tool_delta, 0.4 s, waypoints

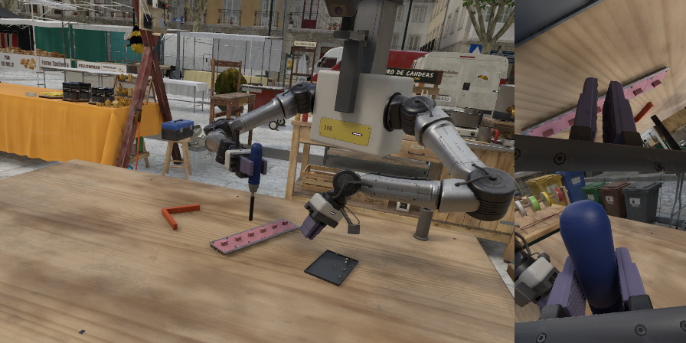R 21 263 938, 49 -2 -87, -87 0 -49, 31. L 177 429 918, -52 85 -4, -75 -49 -44, 10. Base. Camera 501, 2 28 96, 100 -9 0

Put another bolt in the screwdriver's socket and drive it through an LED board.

R500500500500499500469 L572476477526511411500 B500500500
